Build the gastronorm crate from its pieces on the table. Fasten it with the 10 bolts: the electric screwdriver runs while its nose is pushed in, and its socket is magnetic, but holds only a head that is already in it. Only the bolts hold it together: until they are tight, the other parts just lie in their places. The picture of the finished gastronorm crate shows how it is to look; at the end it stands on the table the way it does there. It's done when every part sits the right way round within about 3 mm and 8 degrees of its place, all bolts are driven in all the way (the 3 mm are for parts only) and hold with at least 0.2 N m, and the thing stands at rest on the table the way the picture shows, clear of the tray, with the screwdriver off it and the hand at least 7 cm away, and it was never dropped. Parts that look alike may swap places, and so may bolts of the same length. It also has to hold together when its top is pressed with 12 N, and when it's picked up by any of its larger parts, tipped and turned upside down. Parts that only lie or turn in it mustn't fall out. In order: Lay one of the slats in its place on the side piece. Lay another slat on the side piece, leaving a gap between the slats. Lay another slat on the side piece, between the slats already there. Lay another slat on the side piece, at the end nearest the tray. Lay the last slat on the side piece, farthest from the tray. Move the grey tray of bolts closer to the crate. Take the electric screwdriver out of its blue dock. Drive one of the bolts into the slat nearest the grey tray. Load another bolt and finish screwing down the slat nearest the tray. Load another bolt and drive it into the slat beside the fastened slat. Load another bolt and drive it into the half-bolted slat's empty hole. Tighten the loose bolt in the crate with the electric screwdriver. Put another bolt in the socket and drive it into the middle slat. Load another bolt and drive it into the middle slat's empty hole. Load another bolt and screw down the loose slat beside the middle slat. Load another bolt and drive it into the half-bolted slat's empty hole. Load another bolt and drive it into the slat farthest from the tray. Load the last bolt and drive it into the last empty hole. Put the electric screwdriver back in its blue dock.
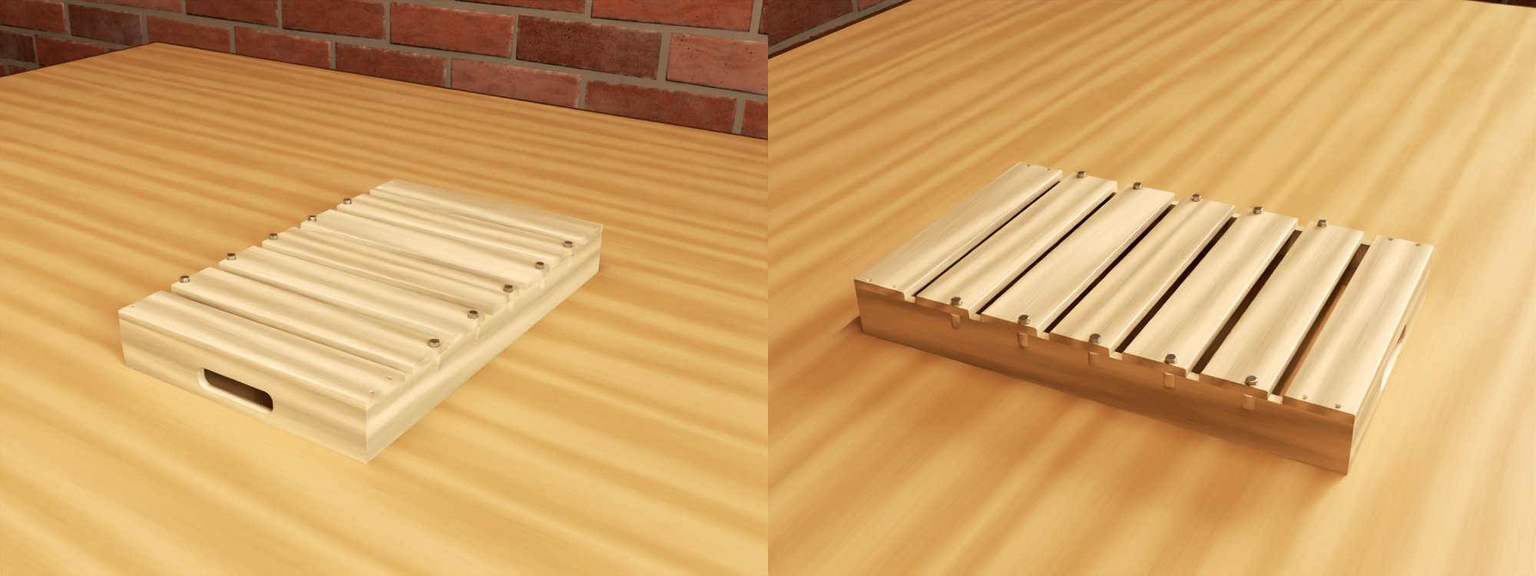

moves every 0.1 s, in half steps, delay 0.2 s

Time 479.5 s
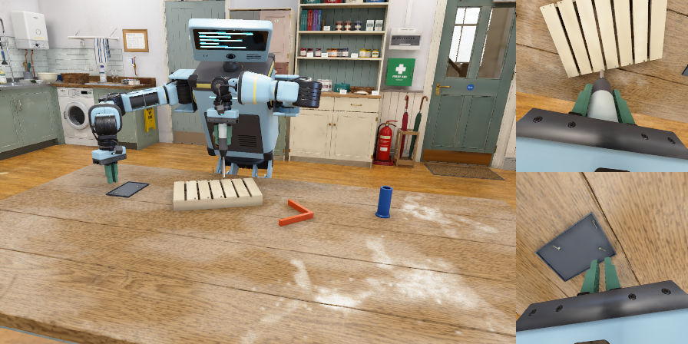C518 R363615556500600500448500415011e339553629 L467579572499600501403499523036e542530558

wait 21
R506510496 L500500500
R515526492
R520534492500498500500 L500502500
R514530494 L499502497
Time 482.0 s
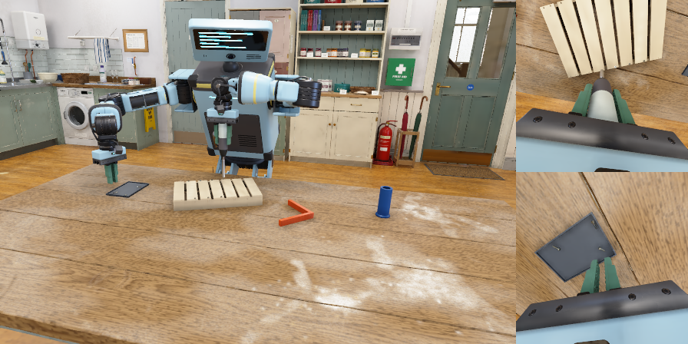C518 R363616555500600500448500415011e340553628 L467579572499600501403499523036e542530558

R507524495 L498504499
R504522497 L500504500
R505514503 L500504500
R506504510 L503502499
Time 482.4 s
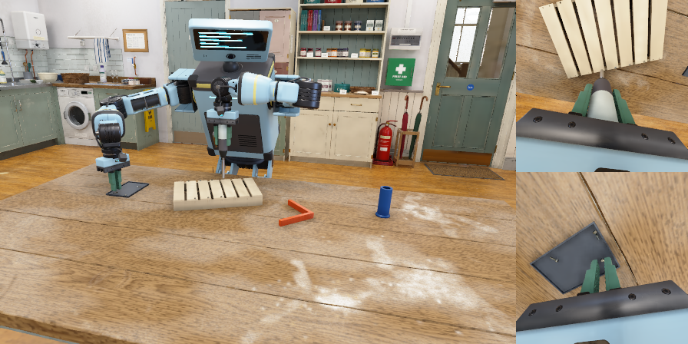C518 R367623554500600500449500414011e342556626 L466580572499600501403499522036e542530558

R509500513
R508500515 L502502501
R505494512500498500500 L501502503499500497500
R500482504500494500500 L498502504
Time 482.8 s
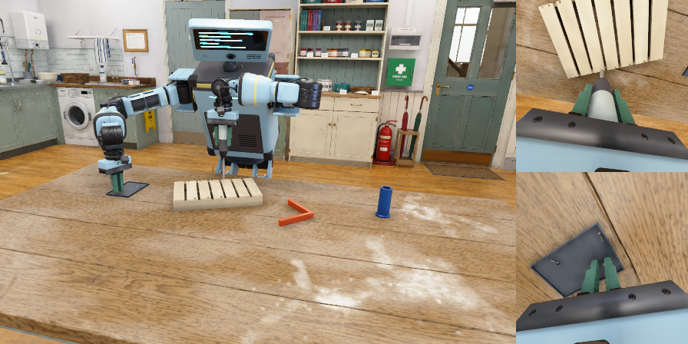C518 R368624555500600500449500414011e342557627 L467581572499600501403498522036e543531558

R498478499500486500500
R497486496500476500500 L497500501
R497492496500468500500 L496500500
R497494496502464501500e500488496 L495500497
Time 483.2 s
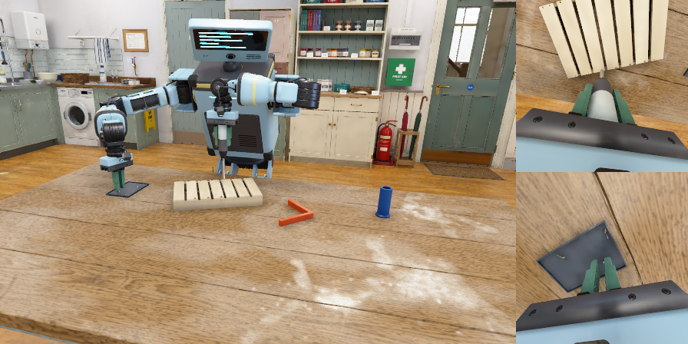C518 R368621557500600500454500411011e341556628 L466581572500600501403500523036e542530558

R496494496502464501500 L497500496
R496492496500464500500 L501500494
R497492496501462498500 L503500495
R497494496500462500500 L506500496
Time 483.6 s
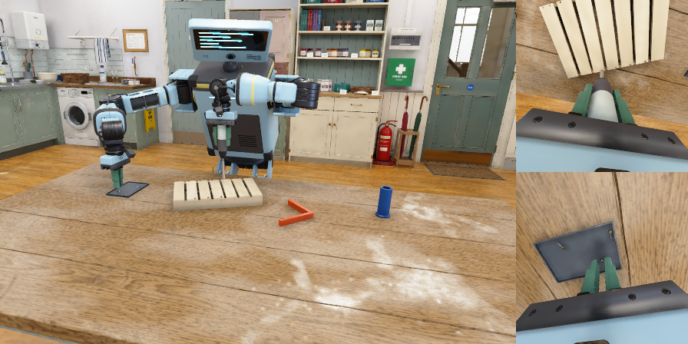C518 R368620556500600500478500403011e341554627 L466581572501600501403501522036e541530558

R496494496500464500500 L506500501
R496494496500464500500 L504500504
R497494496500464500500 L502500505
R497494496500464500500 L499500506
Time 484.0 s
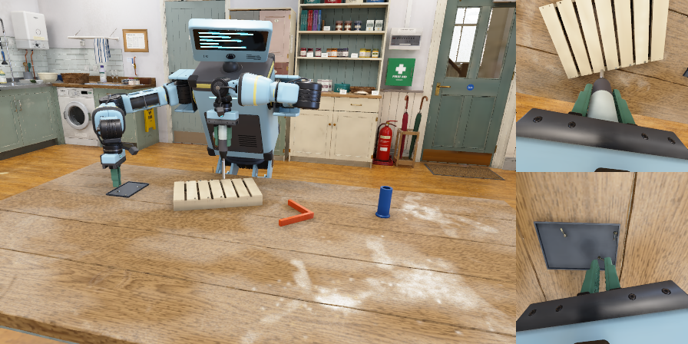C518 R367618555500600501506500400011e341554627 L467581571499600502403499522036e543531558

R496492496500464500500 L497500505
R496494496500464500500e500490496 L495500502
R497494496500464500500 L495500497
R497494496500462500500 L497500496
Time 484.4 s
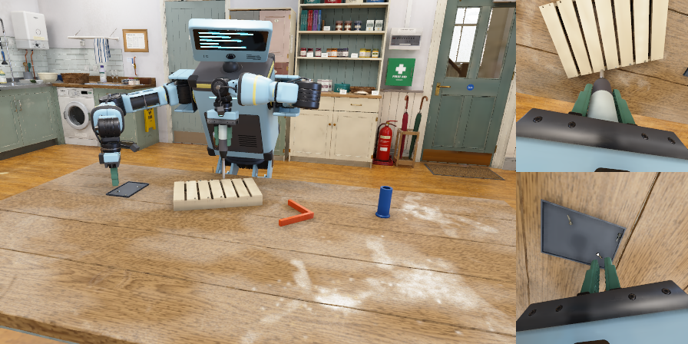C518 R366617554500600501533501406011e341553626 L467581572500600500403500522036e542530558

R497492496500466500500 L497500496
R497494496500470500500
R496496498500476500500
R496498498500482500500
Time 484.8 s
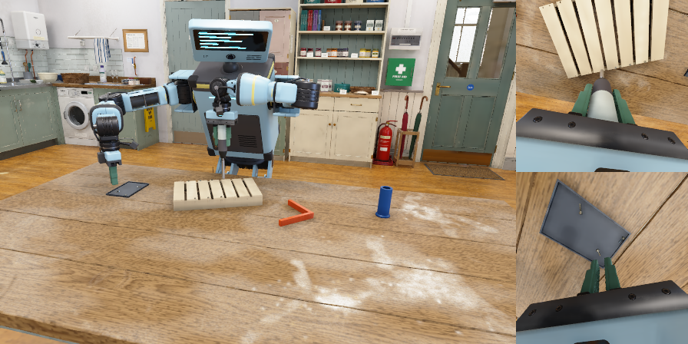C518 R365616553500600501557500418011e341552626 L466581572501600501403500523036e541531558

R498498499500490500500
hold
hold
hold
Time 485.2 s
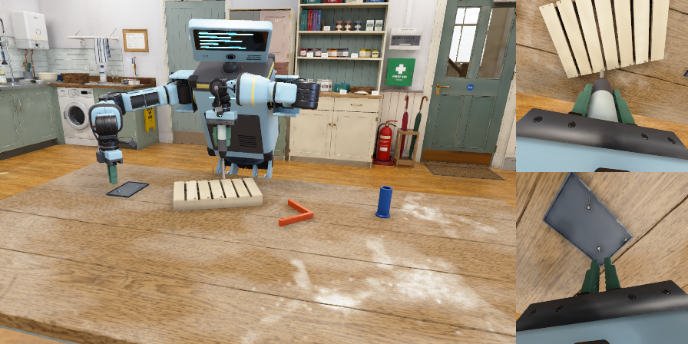C518 R365615553500600501568501427011e341551626 L466581572501600501403501522036e541531558

hold
hold
hold
hold
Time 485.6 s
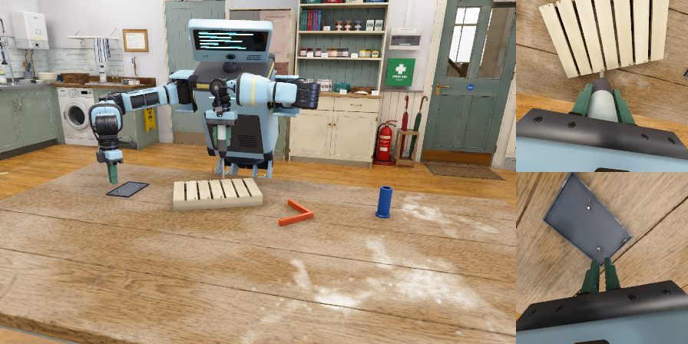C518 R365615553500600501568500427011e341551626 L466581572501600501403500523036e541531558

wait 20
R500500500500500500503
R500510500 L500500500
R500524504 L504502500
R501534507500502500496 L504504500
R499534506 L503506499
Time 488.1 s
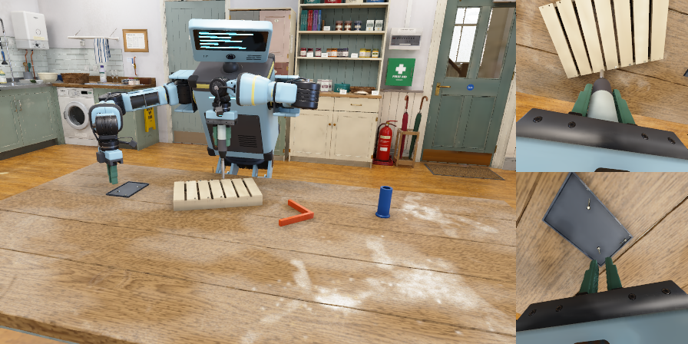C518 R365616553500600501568500427014e341552626 L466581572501600501403500523036e541531558

R500530504 L500508500
R501522503 L500508500
R500516500 L500508500
R499514497
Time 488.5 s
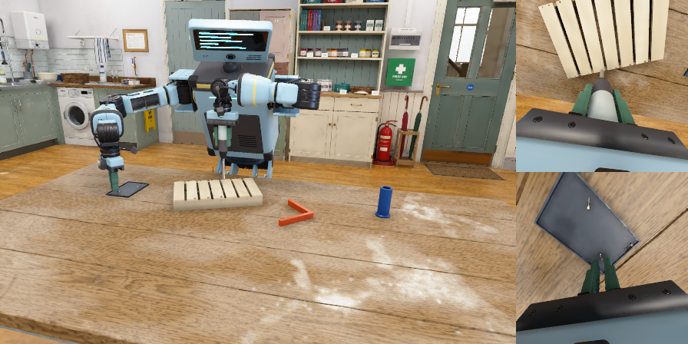C518 R365622554500600501567500426010e341555626 L466581572500600501403500523036e542531558

R500510500
hold
hold
R500502500
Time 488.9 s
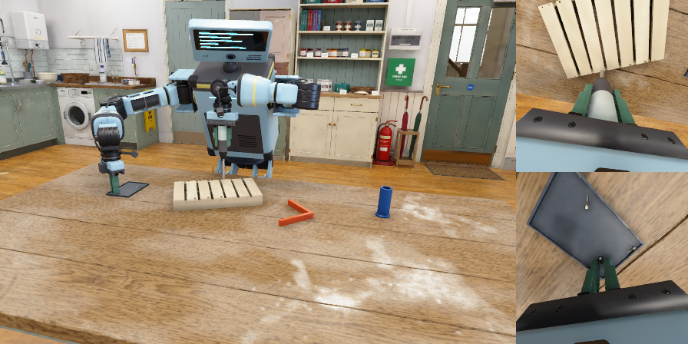C518 R365625554500600501568500426010e342556626 L466581572500600501403500523036e542531558

hold
hold
hold
hold
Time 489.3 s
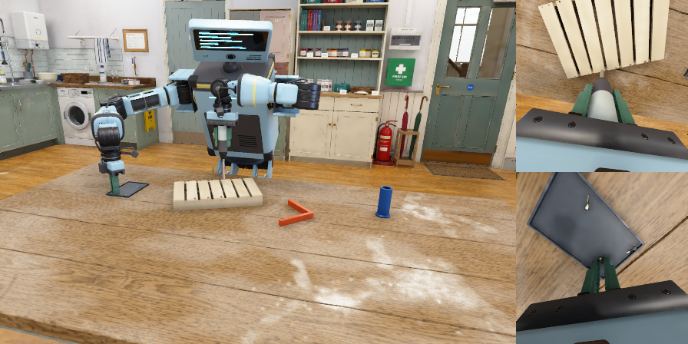C518 R365625554500600500567500426010e342556626 L466581572500600501403500523036e542531558

hold
hold
hold
hold
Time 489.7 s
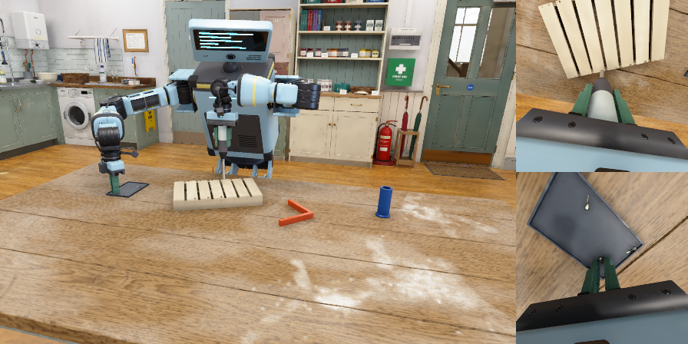C518 R365625554500600501567500426010e342556626 L466582572500600501403500523036e542531558

hold
hold
R500502500500500500490
L500506500
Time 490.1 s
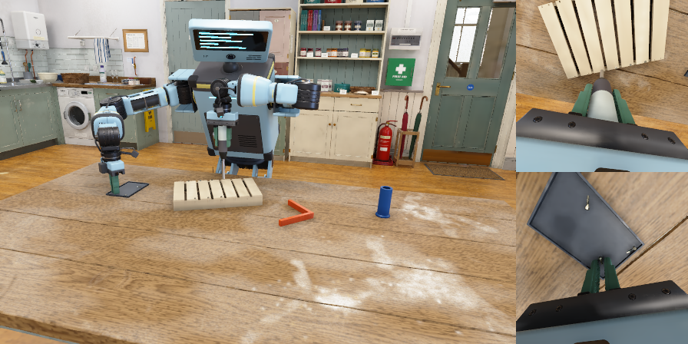C518 R365625554500600501567500426010e342556626 L466582572500600501403500523036e542531558

L500508500
L500510500
hold
hold
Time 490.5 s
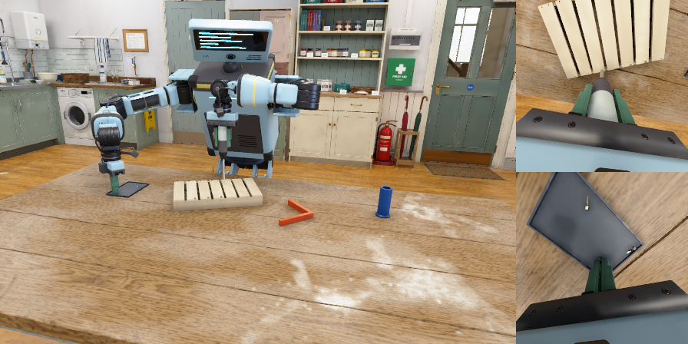C518 R365625554500600500568500426002e342556626 L466582572500600501403500522036e542531558

L501508498
hold
hold
hold
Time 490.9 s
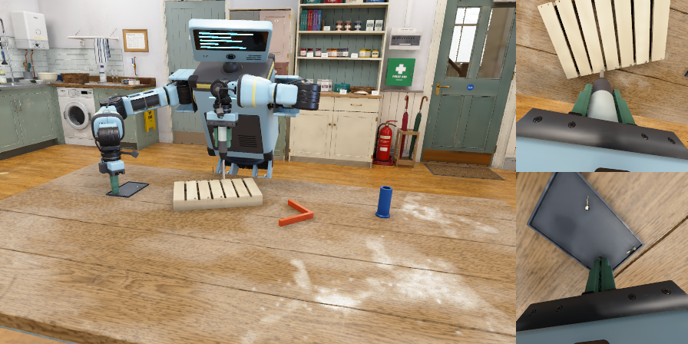C518 R365625554500600500567500426002e341556626 L466582572500600501403500523036e542532558

L500508500
hold
hold
hold
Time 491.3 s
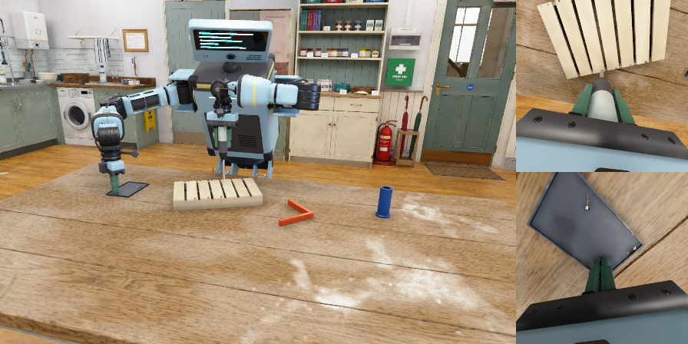C518 R365625554500600500567500426002e341556626 L466582572500600501403500522036e542532558

hold
hold
hold
hold
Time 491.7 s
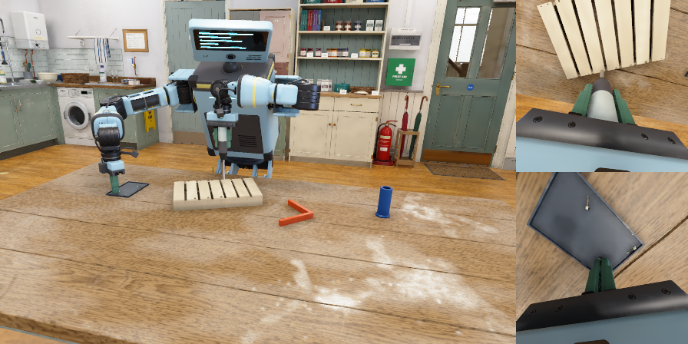C518 R365625554500600500567500426002e341556626 L466582572500600501403500523036e542532558

L501508498
hold
hold
L500508500
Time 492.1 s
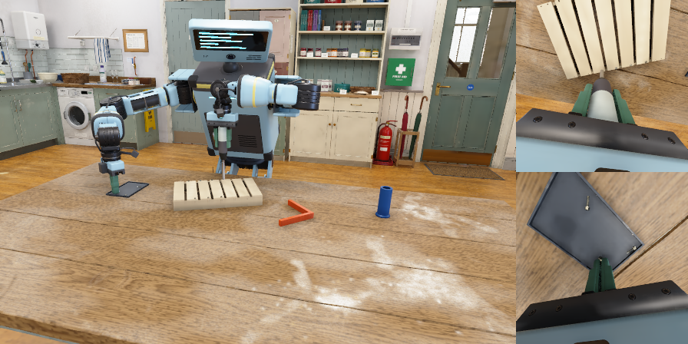C518 R365625554500600500567500426002e341556626 L466583572500600501403500523036e542532558

hold
hold
hold
hold
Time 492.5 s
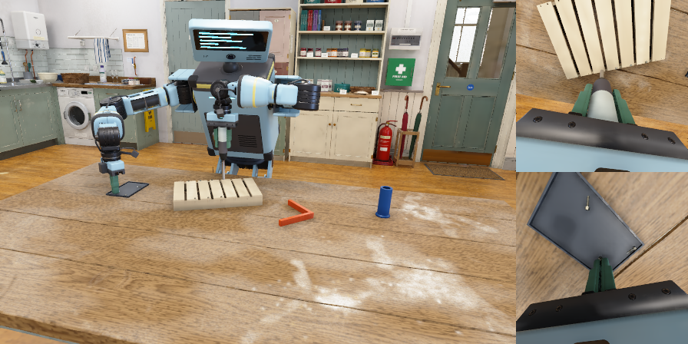C518 R365625554500600500567500426002e341556626 L466583572500600501403500522036e542532558

hold
hold
hold
hold
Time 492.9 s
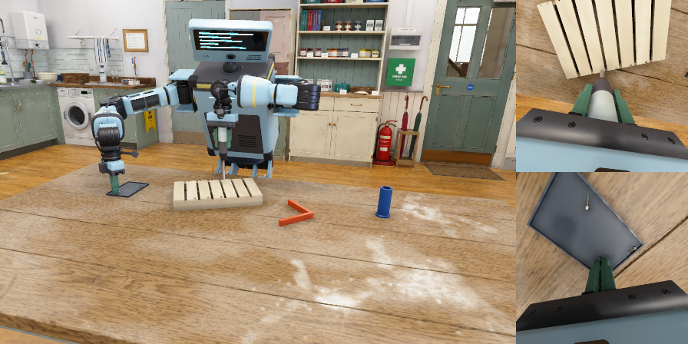C518 R365625554500600500567500426002e341556626 L466583572500600501403500522036e542532558

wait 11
R501488498e499488497
R501468498
R520446501498506486500
R549438505495514466500
